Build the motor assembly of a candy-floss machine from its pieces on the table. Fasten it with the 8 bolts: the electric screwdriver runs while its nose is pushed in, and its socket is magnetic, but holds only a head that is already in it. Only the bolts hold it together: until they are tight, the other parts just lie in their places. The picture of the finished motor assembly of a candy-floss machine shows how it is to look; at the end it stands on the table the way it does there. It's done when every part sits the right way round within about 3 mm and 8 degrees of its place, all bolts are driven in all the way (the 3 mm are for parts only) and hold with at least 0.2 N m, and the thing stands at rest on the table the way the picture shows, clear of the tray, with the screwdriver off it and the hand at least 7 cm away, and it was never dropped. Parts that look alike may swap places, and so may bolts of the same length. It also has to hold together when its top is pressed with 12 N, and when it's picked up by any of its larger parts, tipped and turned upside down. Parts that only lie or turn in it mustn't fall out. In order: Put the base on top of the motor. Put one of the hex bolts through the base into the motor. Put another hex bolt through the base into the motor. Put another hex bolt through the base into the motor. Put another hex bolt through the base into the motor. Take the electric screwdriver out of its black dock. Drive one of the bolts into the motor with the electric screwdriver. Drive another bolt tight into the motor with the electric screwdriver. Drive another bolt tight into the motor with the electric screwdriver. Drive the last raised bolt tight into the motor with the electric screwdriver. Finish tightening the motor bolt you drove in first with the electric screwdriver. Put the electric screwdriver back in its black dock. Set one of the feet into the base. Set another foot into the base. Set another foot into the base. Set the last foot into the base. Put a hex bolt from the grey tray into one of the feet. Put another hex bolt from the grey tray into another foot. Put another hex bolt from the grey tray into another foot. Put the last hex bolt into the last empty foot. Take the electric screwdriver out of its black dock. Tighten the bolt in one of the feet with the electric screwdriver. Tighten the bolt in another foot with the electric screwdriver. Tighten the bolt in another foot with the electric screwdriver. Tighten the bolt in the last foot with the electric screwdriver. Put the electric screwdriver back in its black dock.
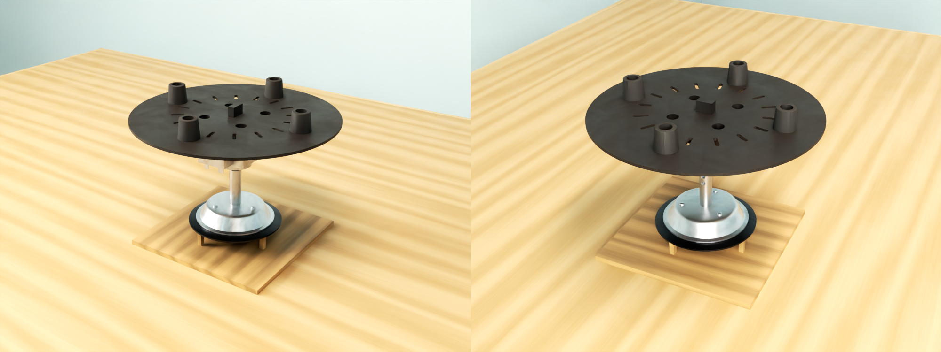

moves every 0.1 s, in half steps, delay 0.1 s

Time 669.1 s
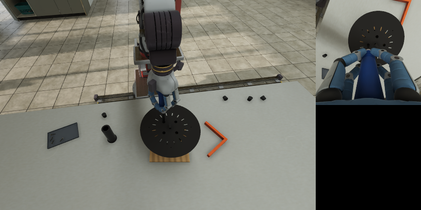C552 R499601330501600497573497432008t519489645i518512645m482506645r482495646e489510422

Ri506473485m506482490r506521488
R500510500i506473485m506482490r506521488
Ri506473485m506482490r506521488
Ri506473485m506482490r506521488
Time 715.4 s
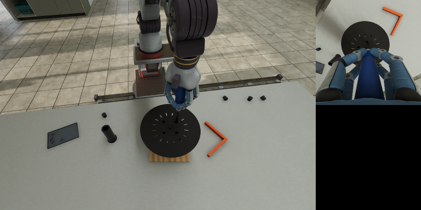C552 R513594329499600497584499445007t519489645i518512645m482506645r482495646e496511422

R500506504i507474485m507481489r507521488
Ri507474485m507481489r507521488
Ri507473485m507481489r507521488
Ri507473485m507481489r507521488
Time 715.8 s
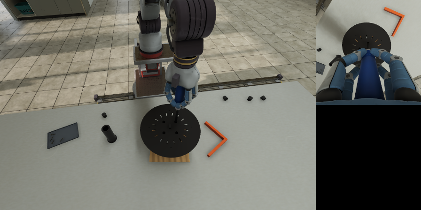C552 R513595329499600497584499445007t519489645i518512645m482506645r482495646e496511422

Ri507473485m507481489r507521488
Ri507473485m507481489r507521488
Ri507473485m507481489r507521488
Ri507473485m507481489r507521488
Ri507473485m507481489r507521488
Ri507473485m507481489r507521488
Ri507473485m507481489r507521488
Ri507473485m507481489r508521488
Ri507473485m507481489r508521488
Ri507473485m507481489r508521488
Ri507473485m507481489r508521488
Ri507473485m507481489r508521488
Ri507473485m507481489r508521488
Ri507473485m507481489r508521488
Ri507473485m507481489r508521488
Ri507473485m508481489r508521488
Ri507473485m508481489r508521488
Ri507473485m508481489r508521488
Ri507473484m508481489r508521488
Ri507473484m508481489r508521488
Ri507473484m508481489r508521488
Ri507473484m508481489r508521488
Ri507473484m508481489r508521488
Ri507473484m508481489r508521488
Ri507473484m508481489r508521488
Ri507473484m508481489r508521488
Ri507473484m508481489r508521488
Ri507473484m508481489r508521488
Ri507473484m508481489r508521488
Ri507473484m508481489r508521488
Ri507473484m508481489r508521488
Ri507473484m508481489r508521488
Ri507473484m508481489r508521488
Ri507473484m508481489r508521488
Ri507473484m508481489r508521488
Ri507473484m508481489r508521488
Ri507473484m508481489r508521488
Ri507473484m508481489r508521488
Ri507473484m508481489r508521488
Ri507473484m508481489r508521488
Ri507473484m508481489r508521488
Ri507473484m508481489r508521488
R499498502i507473484m508481489r508521488
R498498503498500499500i507473484m508481489r508521488
R497498505497500498500i507473484m508481489r508520488
R498500503i507473484m508481489r508520488
R499502502i507473484m508481489r508520488
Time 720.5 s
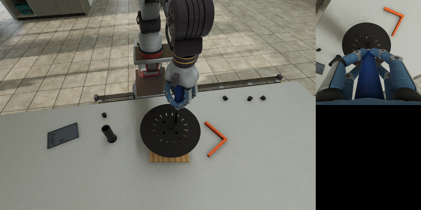C552 R512595330500600495584498446007t519489645i518512645m482506645r482495646e495509423

R500504500i507473484m508481489r508521488
R500504500i507473484m508481489r508521488
R501504498i507473484m508481489r508521488
R500504500i507473484m508481489r508520488
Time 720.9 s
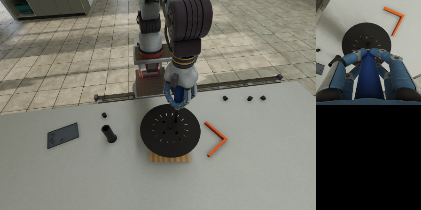C552 R512596330500600495584498446007t519489645i518512645m482506645r482495646e495510423

R500502500i507473484m508481489r508520488
R500502500i507473484m508481489r508520488
R500504500i507473484m508481489r508520488
R500504500i507473484m508481489r508520488
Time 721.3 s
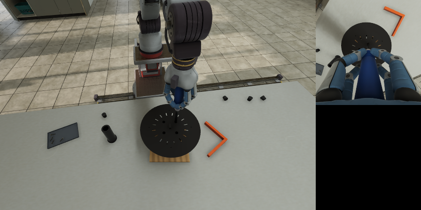C552 R512597330500600495584498446007t519489645i518512645m482506645r482495646e495510423

R500504500i507473484m508481489r508520488
R500504500i507473484m508481489r508520488
R499504502i507473484m508481489r508520489
R499504502i507473484m508481489r508520489
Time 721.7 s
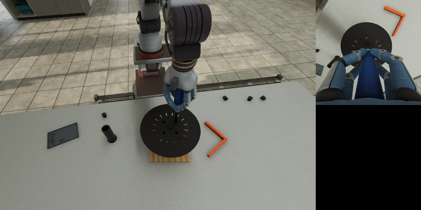C552 R512599330500600495584498446007t519489645i518512645m482506645r482495646e495510422

R500504500i507473484m508481489r508520489
R500498500i507473484m508481489r508520488
Ri507473484m508481489r508520488
Ri507473484m508481489r508520489
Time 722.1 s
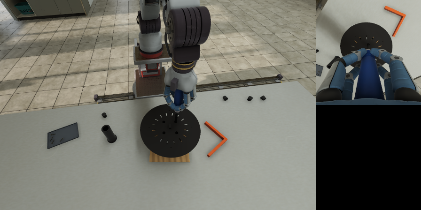C552 R512600330500600495584498446007t519489645i518512645m482506645r482495646e495510422

Ri507473484m508481489r508520489
Ri507473484m508481489r508520489
Ri507473484m508481489r508520489
Ri507473484m508481489r508520489
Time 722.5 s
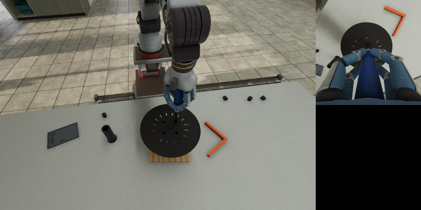C552 R512599330500600495584498445007t519489645i518512645m482506645r482495646e495510422

Ri507473484m508481489r508520489
Ri507473484m508481489r508520489
Ri507473484m508481489r508520489
Ri507473484m508481489r508520489
R500502500i507473484m508481489r508520489
R498506499i507473484m508481489r508520489
R498510499i507473484m508481489r508520489
R498512499i507473485m508481490r508520489
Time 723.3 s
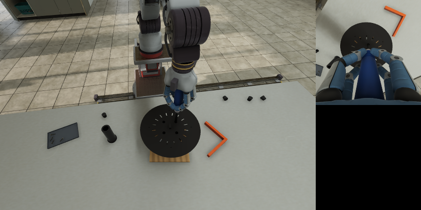C552 R512600330500600495584498446007t519489645i518512645m482505645r482495646e495510422

Ri507473485m508481490r508520489
R500508500i507473485m508481490r508520489
R500510500i507473485m508481490r508520489
Ri507473485m508481490r508520489
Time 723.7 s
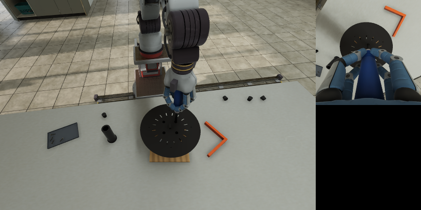C552 R512601330500600495584497446007t519489645i518512645m482505645r482495646e495511422

Ri507473485m508481490r508520489
R500510500i507473485m508481490r508520489
Ri507473485m508481490r508520489
R500510500i507473485m508481490r508520489
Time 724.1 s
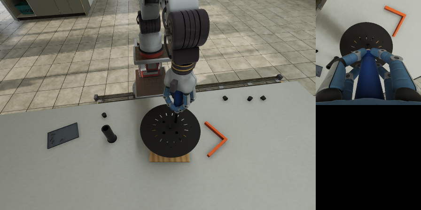C552 R512601330500600495584498446007t519489645i518512645m482505645r482495646e495511422

R498512499i507473485m508481490r508520489
Ri507473485m508481490r508520489
Ri507474485m508480489r508520489
Ri507473485m508481489r508520489
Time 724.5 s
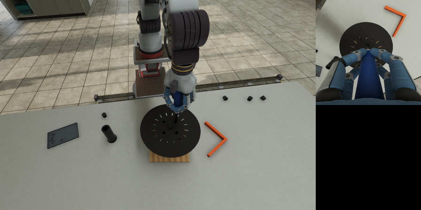C552 R512601330500600496584497446007t519489645i518512645m482506645r482495646e495511422

Ri507473485m508481490r508520489
Ri507473485m508481490r508520489
Ri507473485m508481490r508520489
Ri507473485m508481490r508520489
Ri507473485m508481490r508520489
Ri507473485m508481490r508520489
Ri507473485m508481490r508520489
Ri507473485m508481490r508520489
Ri507473485m508481490r508520489
Ri507473485m508481490r508520489
Ri507473485m508481490r508520489
Ri507473485m508481490r508520489
Ri507473485m508481490r508520489
Ri507473485m508481490r508520489
Ri507473485m508481490r508520489
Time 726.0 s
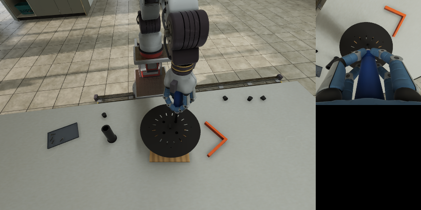C552 R512601330500600496584497446007t519489645i518512645m482505645r482495646e495511421

Ri507473485m508481490r508520489
Ri507473485m508481490r508520489
Ri507473485m508481490r508520489
Ri507473485m508481490r508520489
Ri507473485m508481490r508520489
Ri507473485m508481490r508520489
Ri507473485m508481490r508520489
Ri507473485m508481490r508520489
Ri507473485m508481490r508520489
Ri507473485m508481489r508520489
Ri507473485m508481489r508520489
Ri507473485m508481490r508520489
Ri507473485m508481490r508520489
Ri507473485m508481490r508520489
Ri507473485m508481490r508520489
Ri507473485m508481490r508520489
Ri507473485m508481489r508520489
Ri507473485m508481489r508520489
Ri507473485m508481490r508520489
Ri507473485m508481490r508520489
Ri507473485m508481490r508520489
Ri507473485m508481489r508520489
Ri507473485m508481489r508520489
Ri507473485m508481490r508520489
Ri507473485m508481490r508520489
Ri507473485m508481490r508520489
Ri507473485m508481489r508520489
Ri507473485m508481489r508520489
Ri507473485m508481490r508520489
Ri507473485m508481490r508520489
Ri507473485m508481490r508520489
Ri507473485m508481489r508520489
Ri507473485m508481489r508520489
Ri507473485m508481490r508520489
Ri507473485m508481490r508520489
Ri507473485m508481490r508520489
Ri507473485m508481489r508520489
Ri507473485m508481489r508520489
Ri507473485m508481490r508520489
Ri507473485m508481490r508520489
Ri507473485m508481490r508520489
R500508500i507473485m508481489r508520489
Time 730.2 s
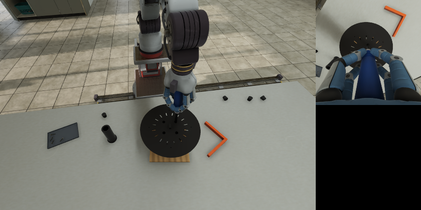C552 R512601330500600496584497446007t519489645i518512645m482505645r482495646e495511422

R499492502i507473485m508481489r508520489
R499474502i507473485m508481490r508520489
R497462501i507473485m508481489r508520489
R494452499500504500500i507473485m508481490r508520489
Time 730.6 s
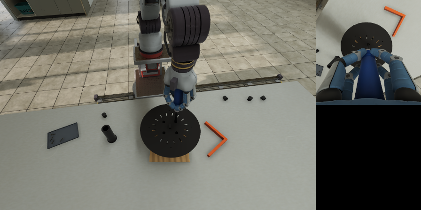C552 R512596330500600495584498445007t519489645i518512645m482506645r482495646e495510423

R477452501500512500500i507473485m508481489r508520489
R456456501500520500500i507473485m508481490r508520489
R433468501500522500500i507473485m508481490r508520489
R412484501502522501500i507473485m508481490r508520489
